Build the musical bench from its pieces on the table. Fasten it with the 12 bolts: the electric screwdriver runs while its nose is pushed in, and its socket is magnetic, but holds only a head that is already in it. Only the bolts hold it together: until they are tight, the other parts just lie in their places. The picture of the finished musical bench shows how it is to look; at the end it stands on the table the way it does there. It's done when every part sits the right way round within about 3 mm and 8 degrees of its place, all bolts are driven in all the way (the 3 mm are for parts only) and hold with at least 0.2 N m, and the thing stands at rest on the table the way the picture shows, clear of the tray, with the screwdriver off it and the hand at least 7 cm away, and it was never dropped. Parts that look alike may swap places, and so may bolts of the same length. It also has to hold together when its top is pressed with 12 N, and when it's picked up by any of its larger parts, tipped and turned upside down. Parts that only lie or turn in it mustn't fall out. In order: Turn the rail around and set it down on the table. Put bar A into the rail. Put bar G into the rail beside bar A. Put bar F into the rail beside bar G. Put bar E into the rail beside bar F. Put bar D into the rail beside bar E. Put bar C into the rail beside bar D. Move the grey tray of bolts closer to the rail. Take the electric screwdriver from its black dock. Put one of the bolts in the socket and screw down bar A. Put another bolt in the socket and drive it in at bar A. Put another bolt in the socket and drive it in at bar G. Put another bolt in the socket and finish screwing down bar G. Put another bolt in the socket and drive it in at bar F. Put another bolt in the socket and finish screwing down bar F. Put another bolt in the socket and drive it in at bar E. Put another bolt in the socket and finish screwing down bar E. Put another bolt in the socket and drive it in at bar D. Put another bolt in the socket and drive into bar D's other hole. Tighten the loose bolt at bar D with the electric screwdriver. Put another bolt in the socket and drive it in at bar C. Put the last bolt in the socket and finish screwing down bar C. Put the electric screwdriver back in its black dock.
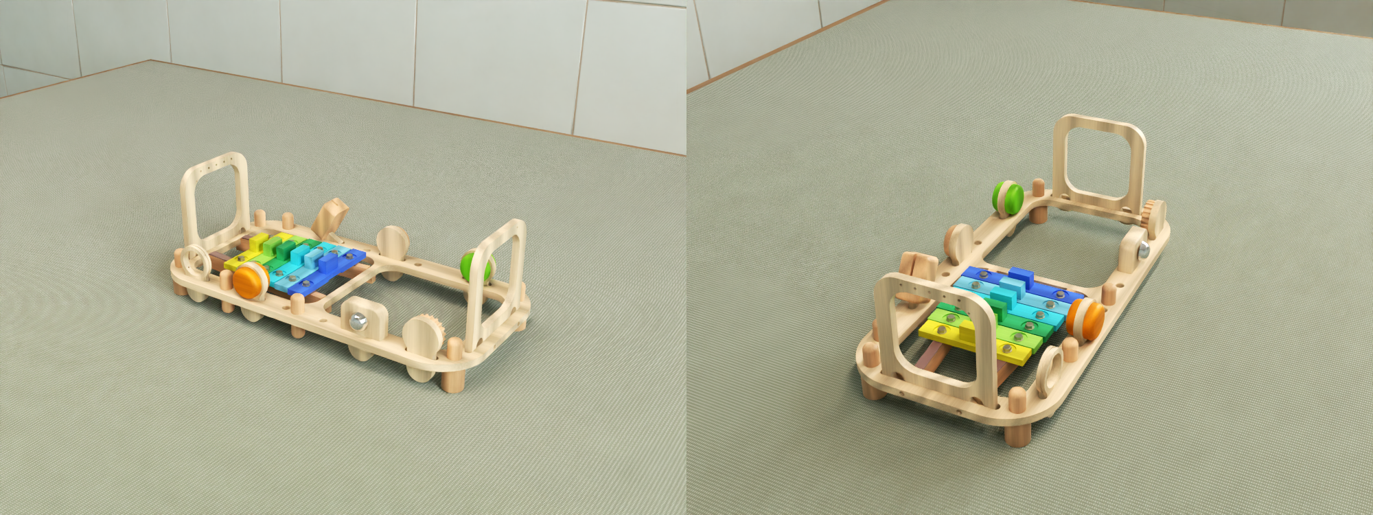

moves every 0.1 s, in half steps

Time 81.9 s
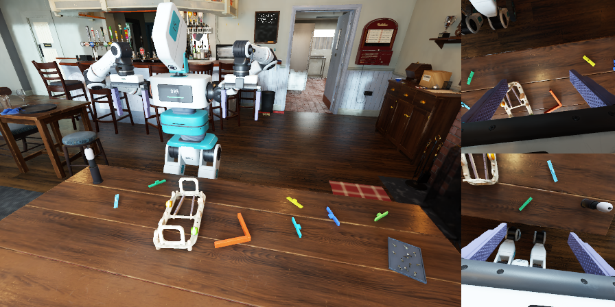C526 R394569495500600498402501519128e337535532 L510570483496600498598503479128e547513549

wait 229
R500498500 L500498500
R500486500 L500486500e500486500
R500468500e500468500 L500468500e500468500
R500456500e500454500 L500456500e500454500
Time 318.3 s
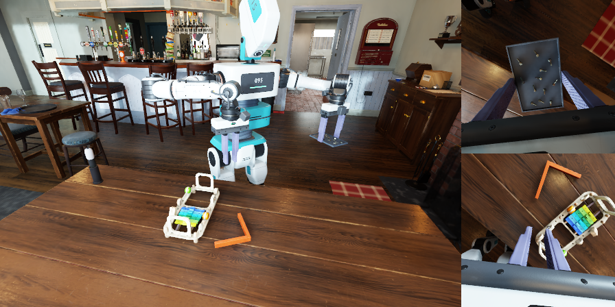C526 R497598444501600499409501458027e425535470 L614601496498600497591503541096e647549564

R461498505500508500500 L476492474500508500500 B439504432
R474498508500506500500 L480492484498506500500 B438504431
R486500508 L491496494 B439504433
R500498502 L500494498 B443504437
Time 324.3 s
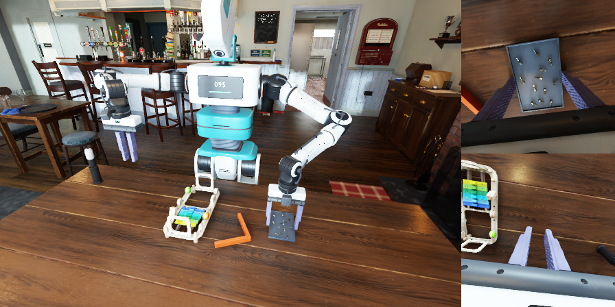C526 R406597442501600499402501519027e365532506 L551658416497600498598503480096e608566462

hold
hold
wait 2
L498498500500500500516
hold
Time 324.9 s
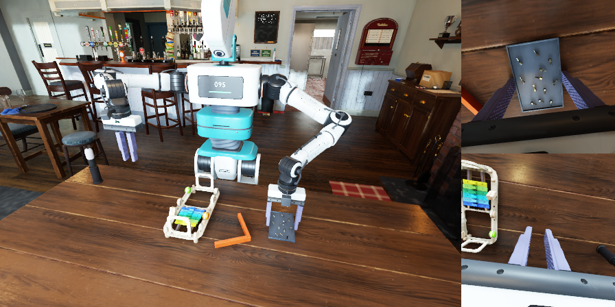C526 R406597442501600499402501519027e365532506 L551659416497600498598503480096e608566462

hold
hold
hold
hold
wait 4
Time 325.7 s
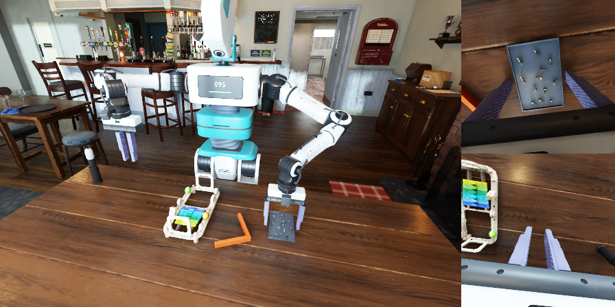C526 R406597442501600499402501519027e365532506 L550658416497600498598503480112e608566462

hold
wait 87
R493500505 L500494500
R477498516 L500478500
R456500529500500500504 L498466498500504502503
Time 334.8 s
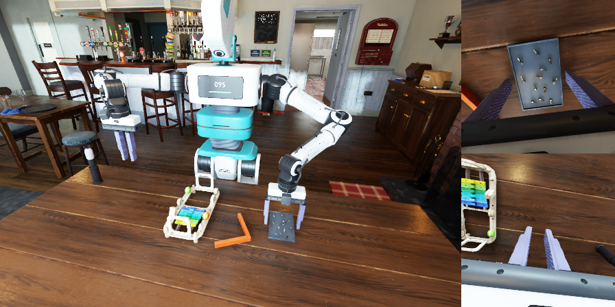C526 R404597444500600499402501519027e364532508 L550656416497600498598503480112e608565462

R434502541 L495470493500516500500
R422504551500500500509 L495482491500534500491
R417504555 L497492491500562500500e495488491
R417504555500500500515 L499498496500582500480
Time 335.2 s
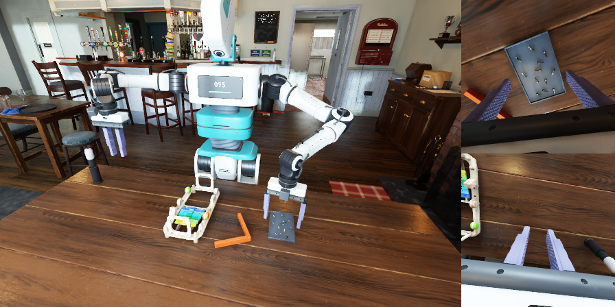C526 R387598454501600498402501519036e359535525 L550652415496600499588503453115e608562461

R417504555 L498500498500590500500
R415504556502500500507 L498502500500592500483
R413504556 L498500500500592500500
R413504558500500502506 L500500500500590500492
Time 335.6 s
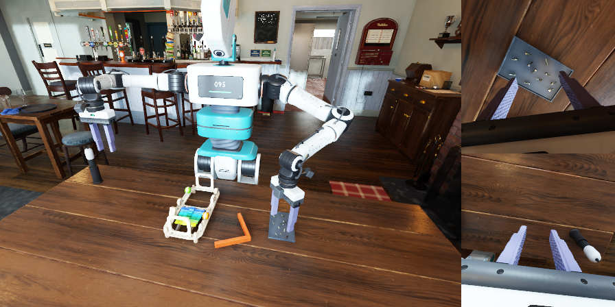C526 R368599467501600498402502519049e359538542 L550652416496600502537503407087e608561460

R415504558 L500500498500590500500
R415504556500500502505 L500498498500592500492e497488491
R415506556 L498500500500592500500
R417508555502500500504 L498500500500590500490
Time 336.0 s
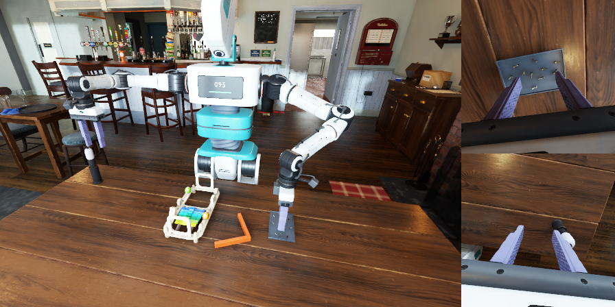C526 R349600480501600497402501519060e361540555 L552651417498600504467504406071e608560459

R420506553e507510530 L498500498500590500500
R429504546 L498500498502590500489e495494493
R445502535500502502500e505506515 L498500500506590503500
R464502522 L498498500513576508473
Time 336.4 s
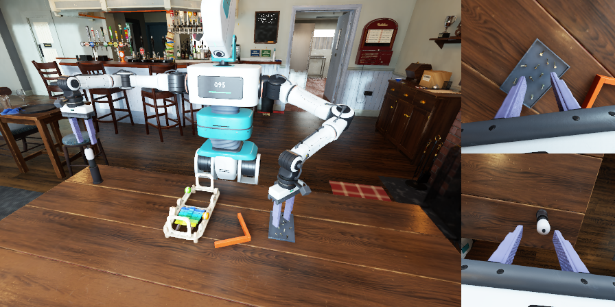C526 R334601490501600498402502519064e362541560 L553651416501600506414504449050e607559458

R484502511 L497500506528548513500
L493496505538524515480
L489496502536510514500
L490494498527502511500e462504475
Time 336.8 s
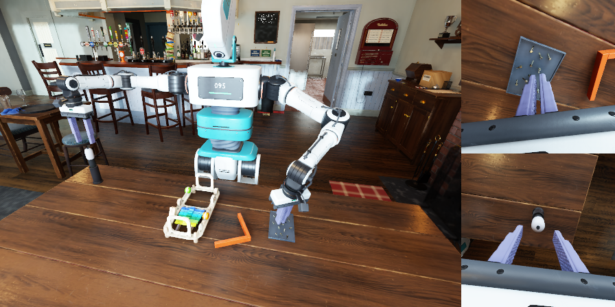C526 R332601492501600498402501519064e362542560 L552650416494595531404503472008e600561452

Re500500498
R500500500 L498500500502500500500
hold
hold
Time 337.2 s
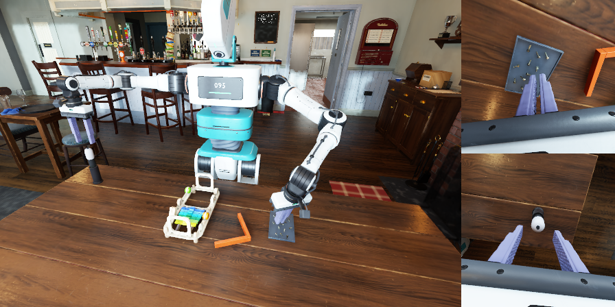C526 R332601492500600498402501520064e362542560 L551650416492593536404503472008e597562450

hold
hold
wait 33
L500502500500504500500
L501512504500516500500
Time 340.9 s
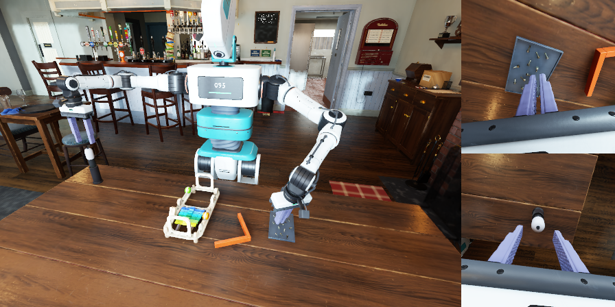C526 R332601492500600498402501519064e362542560 L552650416494593536403503475008e597562450

L501522508500524500500
L501522508500524500500
L501518504500518500500
L502514500500510500500
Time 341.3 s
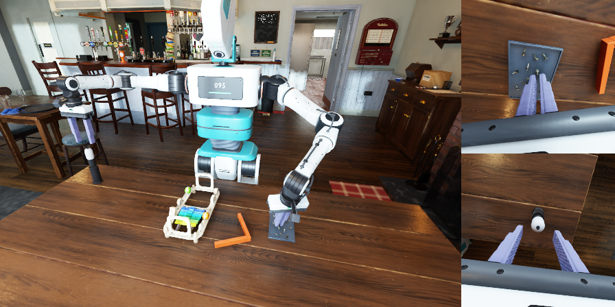C526 R332601492500600498402501519064e362542560 L552655417499593537400503491008e594564449

L500510500
L500506500
L500504500
L500504500
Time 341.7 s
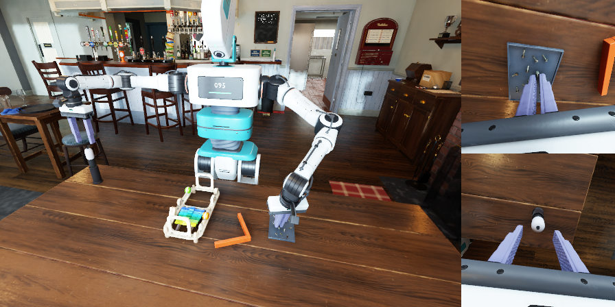C526 R332601492500600498402501519064e362542560 L552656417500593537400503491008e594565449

L500504502
L500504502
L500504500
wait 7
L500504500500500500492
